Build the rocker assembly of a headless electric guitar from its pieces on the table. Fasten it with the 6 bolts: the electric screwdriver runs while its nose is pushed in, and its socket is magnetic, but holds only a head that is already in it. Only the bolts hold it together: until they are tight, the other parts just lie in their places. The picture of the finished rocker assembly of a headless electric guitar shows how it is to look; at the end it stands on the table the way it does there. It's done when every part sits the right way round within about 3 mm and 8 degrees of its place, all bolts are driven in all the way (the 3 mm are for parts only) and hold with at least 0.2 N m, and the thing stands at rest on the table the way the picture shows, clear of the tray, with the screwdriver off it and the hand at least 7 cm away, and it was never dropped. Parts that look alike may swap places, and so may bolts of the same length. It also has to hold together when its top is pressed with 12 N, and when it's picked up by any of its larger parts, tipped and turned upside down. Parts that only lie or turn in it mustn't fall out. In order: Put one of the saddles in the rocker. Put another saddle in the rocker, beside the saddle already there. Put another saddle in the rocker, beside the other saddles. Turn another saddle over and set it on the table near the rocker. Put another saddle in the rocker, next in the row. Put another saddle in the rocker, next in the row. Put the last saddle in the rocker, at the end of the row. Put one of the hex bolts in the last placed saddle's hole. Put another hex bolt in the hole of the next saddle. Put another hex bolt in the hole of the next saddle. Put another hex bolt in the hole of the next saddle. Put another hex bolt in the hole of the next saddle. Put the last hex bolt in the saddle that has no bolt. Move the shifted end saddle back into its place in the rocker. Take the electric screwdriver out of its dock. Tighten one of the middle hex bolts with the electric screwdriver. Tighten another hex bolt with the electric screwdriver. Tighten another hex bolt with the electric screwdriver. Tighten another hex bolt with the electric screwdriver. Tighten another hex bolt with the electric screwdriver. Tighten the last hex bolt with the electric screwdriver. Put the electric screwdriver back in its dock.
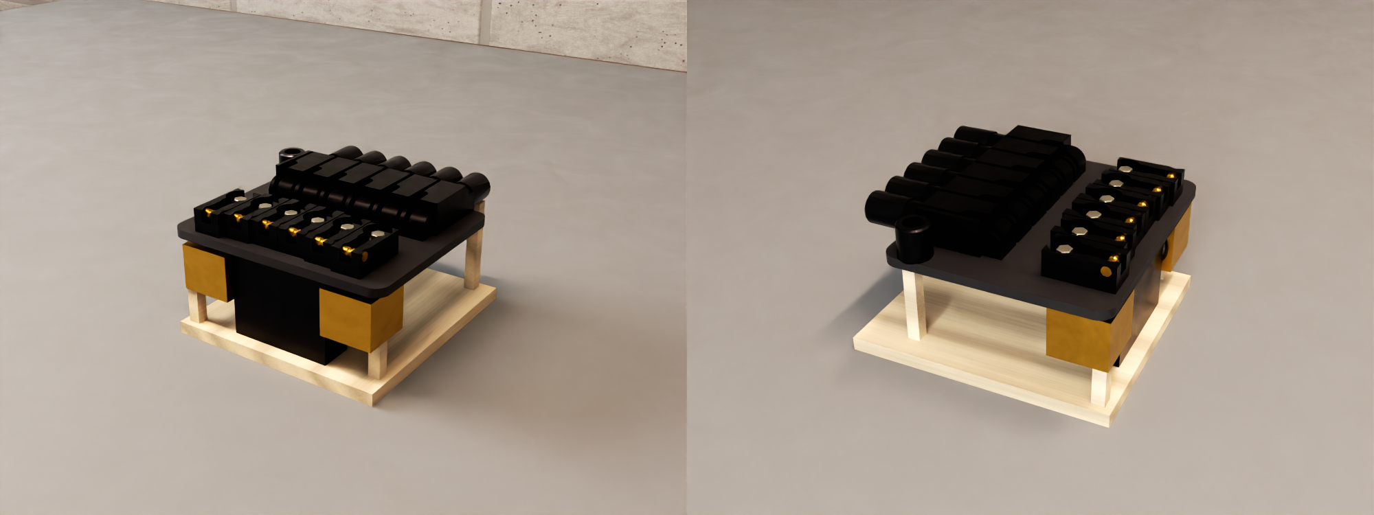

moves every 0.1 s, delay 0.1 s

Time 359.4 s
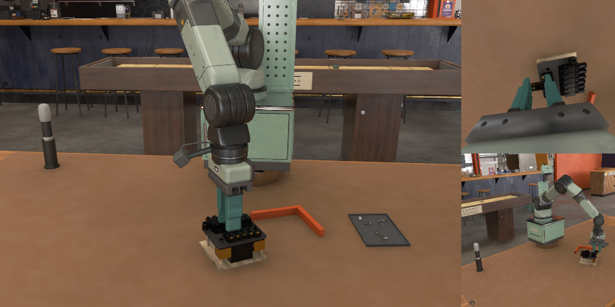C518 R497600444500600500460500592028e476484497

R490514505
R496512501
R500507500
hold
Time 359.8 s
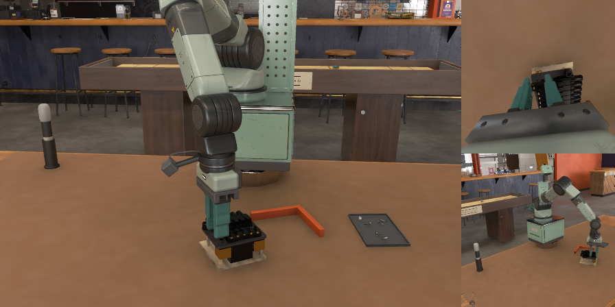C518 R493606446500600500459500591028e472486497

hold
hold
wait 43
R500502500
R500504500
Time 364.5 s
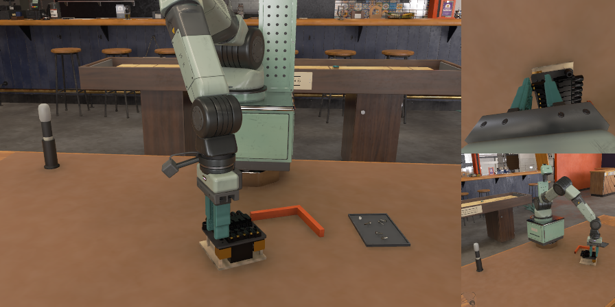C518 R493606446500600500459500591028e472487497

R501506501
R502508501
R502508501
R501507500
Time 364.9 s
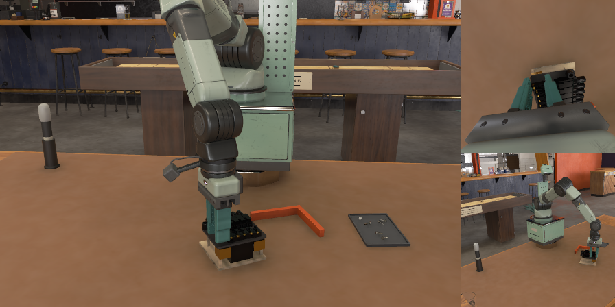C518 R494609446500600500459500591028e473489496

R500504500
R500503500
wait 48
R500501500500500500515
R500501500500500500505
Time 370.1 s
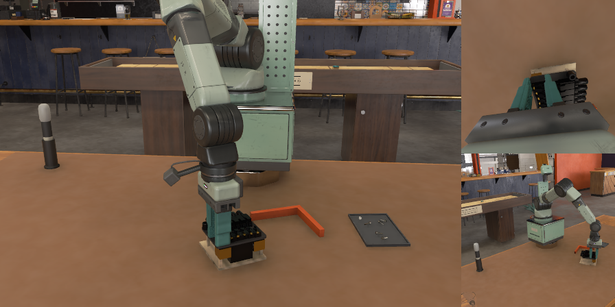C518 R494610446500600500459500591028e473489495

hold
hold
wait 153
R501499500
R501495500
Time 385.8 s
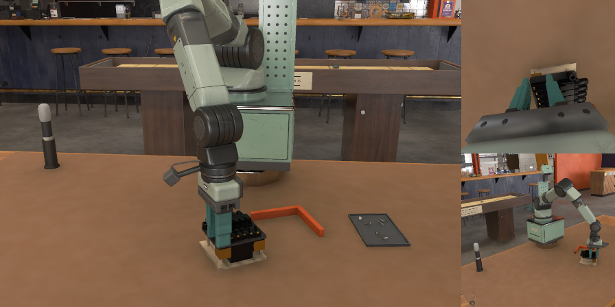C518 R494610446500600500459500591033e473489495

R501490500500500500523
R501484501
R505479502
R514479506500501500500e504484508
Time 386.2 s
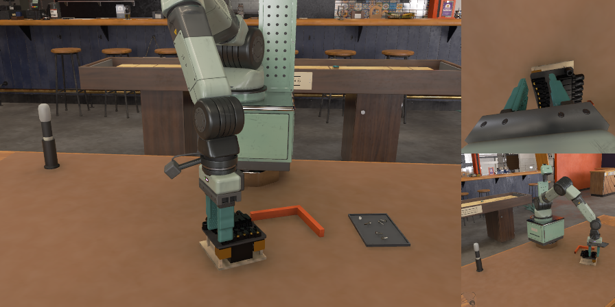C518 R495604447500600499459500591056e473485498

R525482510
R537486515500503500500
R546490517500504500500
R549495519501506500500
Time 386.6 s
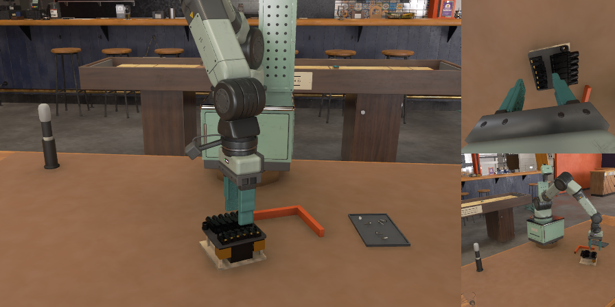C518 R506598451500600499462501592056e478480499

R552497520501507500500
R552499521500508500500
R552501520500508500500
R553502521500508500500
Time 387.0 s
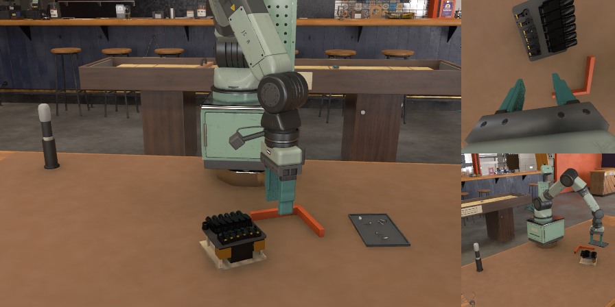C518 R526597459500600500471500596056e492475499

R553501521500507499500
R551500520500507500500
R552501520500507500500
R553501520500508500500
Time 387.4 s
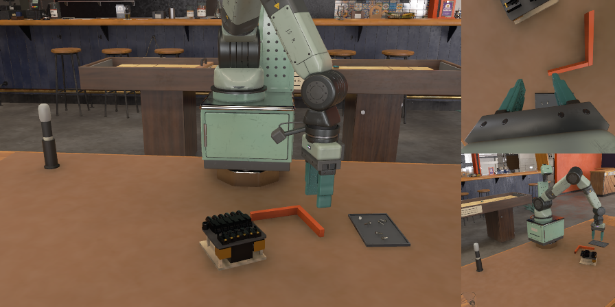C518 R548598468500600500482500598056e509473499

R552501519500508500500
R552502519500507500500
R551505519500506499500
R545508518500505499500
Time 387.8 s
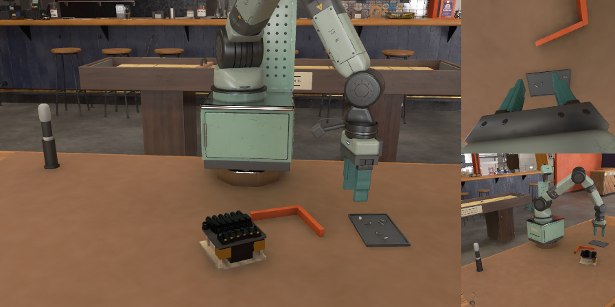C518 R569599476499600499492501600056e526474501

R541511516
R531514511500502500500
R523515508
R514514505
